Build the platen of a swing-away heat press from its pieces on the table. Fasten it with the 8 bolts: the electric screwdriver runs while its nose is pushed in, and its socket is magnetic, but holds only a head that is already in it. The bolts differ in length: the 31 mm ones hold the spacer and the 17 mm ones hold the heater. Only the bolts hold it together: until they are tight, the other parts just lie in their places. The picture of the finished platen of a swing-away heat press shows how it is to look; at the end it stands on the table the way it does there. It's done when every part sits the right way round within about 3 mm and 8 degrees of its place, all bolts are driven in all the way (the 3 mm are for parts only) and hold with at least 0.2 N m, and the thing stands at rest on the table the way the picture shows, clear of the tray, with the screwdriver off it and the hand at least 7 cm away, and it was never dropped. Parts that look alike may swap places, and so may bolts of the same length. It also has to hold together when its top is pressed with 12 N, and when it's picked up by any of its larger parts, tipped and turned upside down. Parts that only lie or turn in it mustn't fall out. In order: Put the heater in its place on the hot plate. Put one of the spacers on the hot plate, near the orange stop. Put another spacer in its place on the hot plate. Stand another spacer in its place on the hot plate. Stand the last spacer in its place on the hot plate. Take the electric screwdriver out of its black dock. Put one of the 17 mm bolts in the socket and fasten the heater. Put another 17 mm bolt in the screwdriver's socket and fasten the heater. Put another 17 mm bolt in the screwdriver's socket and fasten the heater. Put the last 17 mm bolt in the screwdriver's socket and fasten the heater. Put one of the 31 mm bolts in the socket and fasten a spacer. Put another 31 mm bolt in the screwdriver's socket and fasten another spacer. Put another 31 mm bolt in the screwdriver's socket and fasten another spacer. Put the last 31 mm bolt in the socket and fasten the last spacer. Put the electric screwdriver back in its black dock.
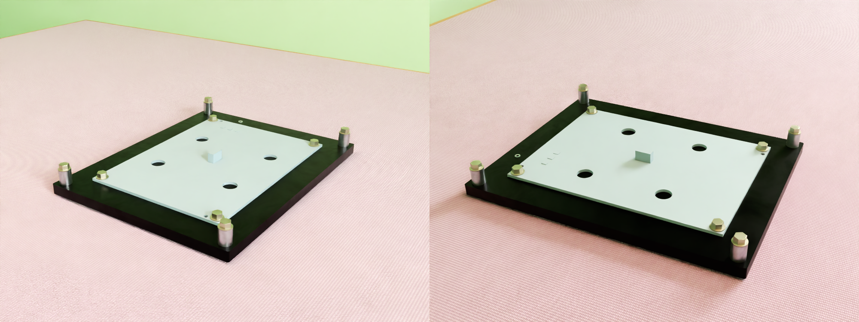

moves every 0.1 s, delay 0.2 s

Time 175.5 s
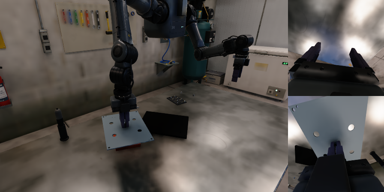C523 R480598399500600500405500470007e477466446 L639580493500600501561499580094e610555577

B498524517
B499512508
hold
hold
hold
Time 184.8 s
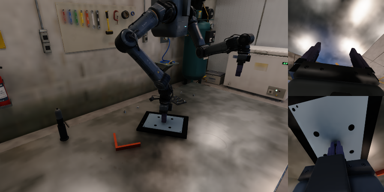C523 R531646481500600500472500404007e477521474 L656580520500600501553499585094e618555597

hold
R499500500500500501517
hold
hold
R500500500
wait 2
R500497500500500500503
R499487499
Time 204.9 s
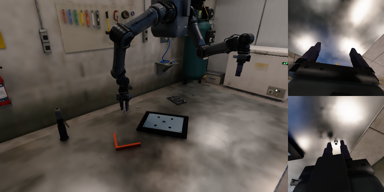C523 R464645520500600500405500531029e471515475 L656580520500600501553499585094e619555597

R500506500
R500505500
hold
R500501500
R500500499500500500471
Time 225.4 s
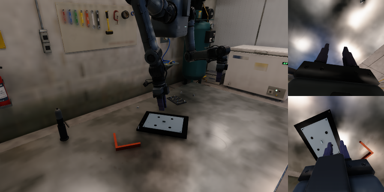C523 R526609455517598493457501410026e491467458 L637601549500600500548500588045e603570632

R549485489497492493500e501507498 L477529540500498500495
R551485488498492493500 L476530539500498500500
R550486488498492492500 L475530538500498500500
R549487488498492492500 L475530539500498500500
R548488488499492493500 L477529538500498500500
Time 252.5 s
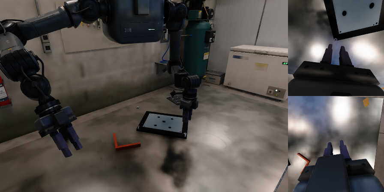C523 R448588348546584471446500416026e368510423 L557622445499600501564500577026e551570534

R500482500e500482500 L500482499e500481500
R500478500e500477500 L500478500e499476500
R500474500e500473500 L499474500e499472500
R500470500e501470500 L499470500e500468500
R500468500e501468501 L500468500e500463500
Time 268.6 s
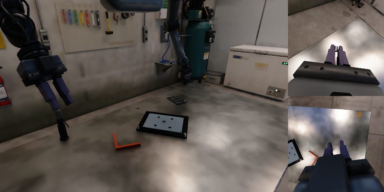C523 R448549348546584471446500416026e368471423 L584622609506565576600501491013e549503587

L494509448479503503500
L494509445477503503500
L494507445477503503500
L493507445478503504500
L492507444478503504500
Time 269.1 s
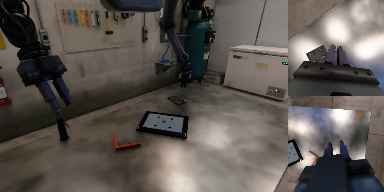C523 R448549348546584471446500416026e368471423 L582626584506587549599501485013e541501588

L492506444477502504500
L493505445477502505500
L493504444478503505500
L493504443478503505500
L493505444478503505500e504515485
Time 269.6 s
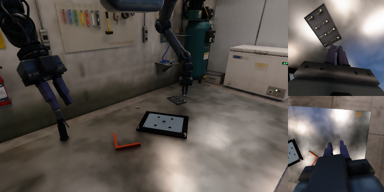C523 R448549348546584471446500416026e368471423 L578629553501600508598501480013e534505584

L494505445478503506500
L493504444478503506500
L493503445478503506500
L491503447479503506500
L492501453481503506500
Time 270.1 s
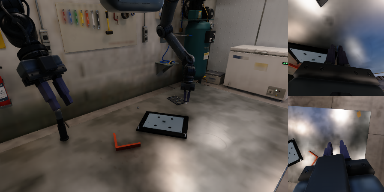C523 R448549348546584470446500416026e368471423 L574631521491594466597501474013e538513576

L494501464485502505500
L497501477490501503500
L498500490
hold
hold
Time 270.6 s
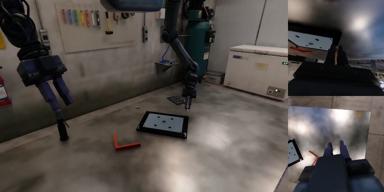C523 R448549348546584470446500416026e368471423 L571632498481577439596500470013e546520566

hold
hold
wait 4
L500507499
L501517499
L502522498
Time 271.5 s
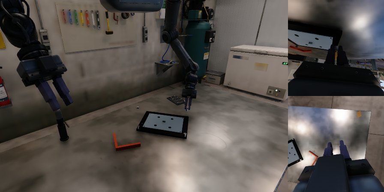C523 R448549348546584471446500416026e368471423 L571632498481577439596500470013e546521566

L502523499
L502518500
L502510501
L501505501
L500503500
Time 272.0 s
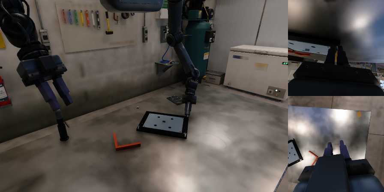C523 R448549348546584470446500416026e368471423 L571643497481577439596500470013e553525557

L500503499
L500502500
hold
hold
hold
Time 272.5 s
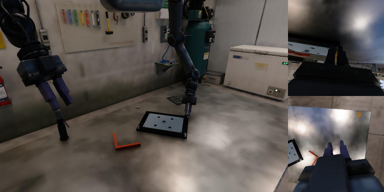C523 R448549348546584471446500416026e368471423 L572644497480576438595501470013e554525556

hold
hold
hold
L500500500
L500500500501500500514
L500499500500500500513
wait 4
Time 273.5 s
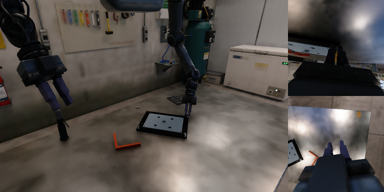C523 R448549348546584471446500416026e368471423 L572644498481577439596501470015e554525556

L500496501
L502486504e490496512
L503474507
L502462508
L502458507
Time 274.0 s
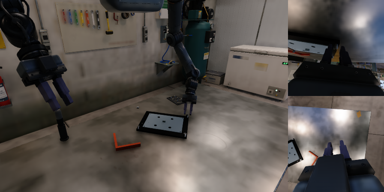C523 R448549348546584471446500416026e368471423 L572641498480577439595500470026e552524559

L502464505
L501476503
L500489501
hold
hold
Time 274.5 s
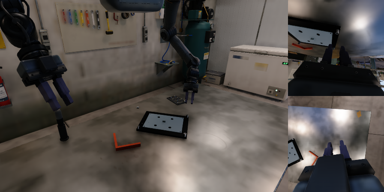C523 R448549348546584471446500416026e368471423 L573622502481577439595500470026e543516572

hold
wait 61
L499500499500500501500
L496502499501499502500
L492504498502498505500
L486505496502496509500
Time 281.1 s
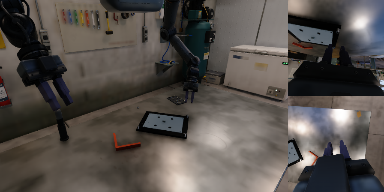C523 R448549348546584471446500416026e368471423 L573622502480577439595501470026e543516573

L481506495503494511500e502502497
L475508496506492514500e504502498
L471509497507491517500e504503496
L467510496508490519500e505504494
L463511497511489520500e505504493
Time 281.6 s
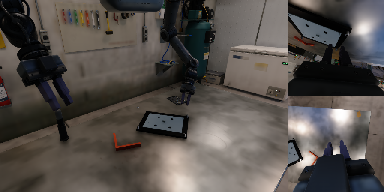C523 R448549348546584471446500416026e368471423 L564625500472576441596520480026e544518571

L461511500514488521500e505504493
L458511503516488522500e506505493
L457510506517488523500e507505492
L456509509520487522500e507505491
L457508512522487521500e507504491
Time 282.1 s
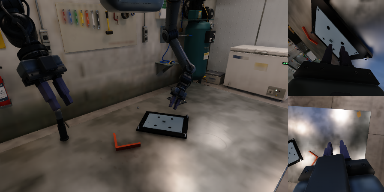C523 R448549348546584471446500416026e368471423 L543631499454574451582557510026e546520567

L459508516524487520500e507504491
L462507520526488518500e507505492
L464506522527489516500e507504492
L467505525527489514500e506504492
L472505526527490511500e506503492
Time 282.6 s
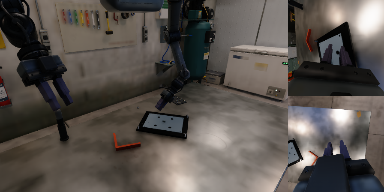C523 R448549348546584471446500416026e368471423 L522635505437570466551570551026e550522562

L476504528526491509500e506503493
L480503527525491507500e506502493
L483502527524492505500e505502494
L487502524521494504500e505502494
L490502522519495503500
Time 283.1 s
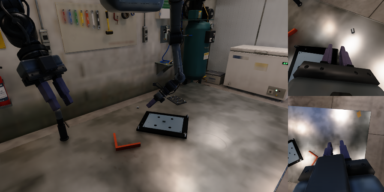C523 R448549348546584471446500416026e368471423 L505638521426566490521538590026e553524558

L493501520516495501500e503501496
L495501516513496500500
L498501513510498500500
L498500508506499501500e503501499
L499500504503499500500
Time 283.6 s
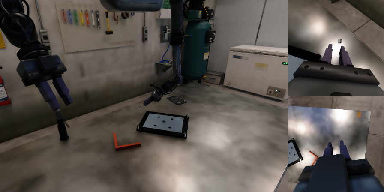C523 R448549348546584471446500416026e368471423 L500639533423564504510505599026e555525556

hold
hold
hold
hold
hold
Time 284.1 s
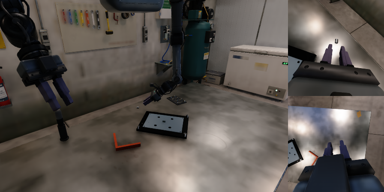C523 R448549348546584471446500416026e368471423 L499639535423564507509499600026e555525556

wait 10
L497501501500499500505
L488506502500498500500
L481509504500496500500
L482509502
L487508503500498500497
L492507501
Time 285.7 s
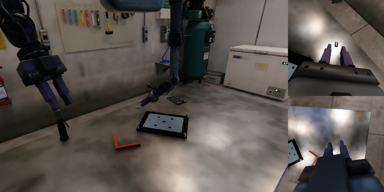C523 R448549348546584471446500416026e368471423 L493642536423563504505499600031e552526554

L494505501
L495505501500500500507
L494506501
L494506500
L495505500
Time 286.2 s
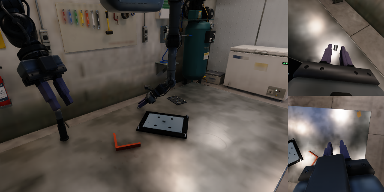C523 R448549348546584471446500416026e368471423 L489645537423563503503500600028e549528549

L497504500
hold
hold
L500500500500500500472
hold
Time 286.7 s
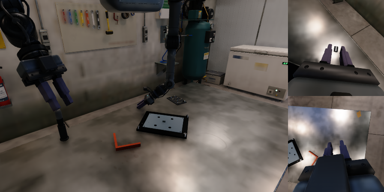C523 R448549348546584471446500416026e368471423 L487648537423563503503500600028e547530544

hold
hold
hold
hold
hold
L500495501
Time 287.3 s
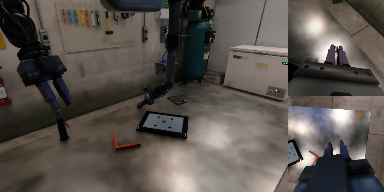C523 R448549348546584471446500416026e368471423 L487648537423563503503500600013e547530544

L500487501
L500477502
L500467500
L500461499
L500459499
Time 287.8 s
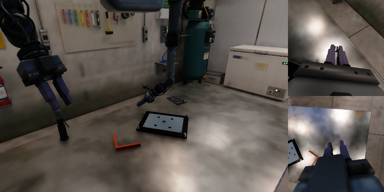C523 R448549348546584471446500416026e368471423 L487644537423563503504500600013e548526555

L499465499
L500475499e506487518
L499486499
hold
hold
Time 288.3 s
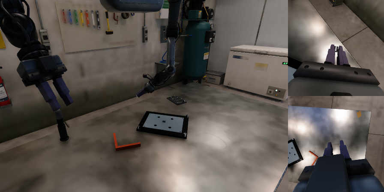C523 R448549348546584471446500416026e368471423 L487624537423564503504500600013e550515574

hold
hold
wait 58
L500501499500501499500
L499503497500503498500
L498506494500505496500e503504494
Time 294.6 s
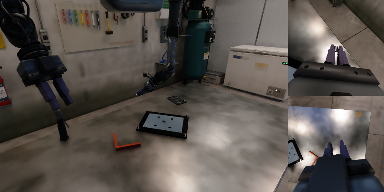C523 R448549348546584471446500416026e368471423 L487622537423564503504500600013e550515575

L497508492500507494500
L497510491499509492500e503507489
L497512490498512490500
L499513489497515488500
L499513489496518486500
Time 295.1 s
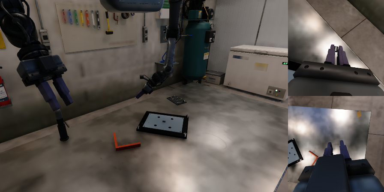C523 R448549348546584470446500416026e368471423 L486626533432572512517500599013e551518571

L501513489495520485500
L503512490493521485500
L504510492492520486500e498505491
L504507494492519488500e497503494
L503506494492518489500e500503493
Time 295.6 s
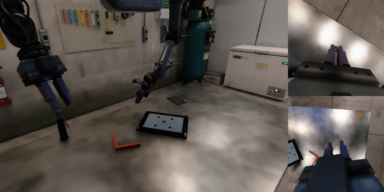C523 R448549348546584470446500416026e368471423 L486633527460589524552500586013e551522562

L505506493491518489500e502504491
L506505493490519490500e504504491
L506504494489519491500e504504490
L506504494487520492500e503504491
L507504494486521492500e501503492
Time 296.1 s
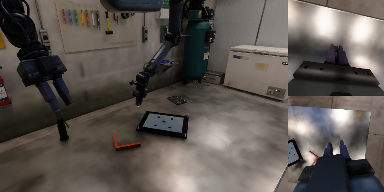C523 R448549348546584471446500416026e368471423 L489636524485597519577500564013e550525558

L508503493485523493500e499502495
L508503491483525494500e498500500
L509502492481527495500e500498505
L510500493480528497500e506496508
L511498494480528499500e515495508
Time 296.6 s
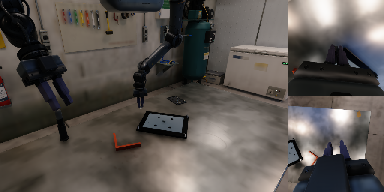C523 R448549348546584470446500416026e368471423 L492639520501600494597501526013e551526555

L511497494480527501500
L512496496482525503500
L513495497484523505500
L513493499487521506500
L512493500489518506500e532495490
